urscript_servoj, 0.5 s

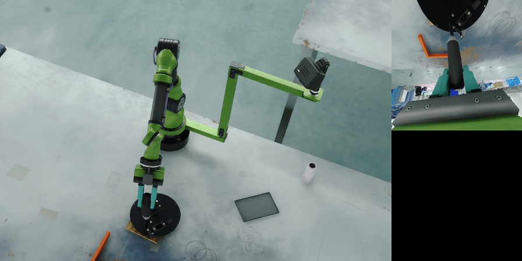R joints 5 8 19 114 -7 26 -10, 461 113 963, 56 17 -81, -29 96 0, 31. Camera 1297 494 2383, -64 -19 -75, -37 92 9
servoj([0.0953, 0.1400, 0.3392, 1.9934, -0.1219, 0.4526, -0.1822])
rq_move(171)

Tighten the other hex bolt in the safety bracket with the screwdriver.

servoj([0.0875, 0.1501, 0.3334, 1.9965, -0.1304, 0.4490, -0.1637])
rq_move(254)
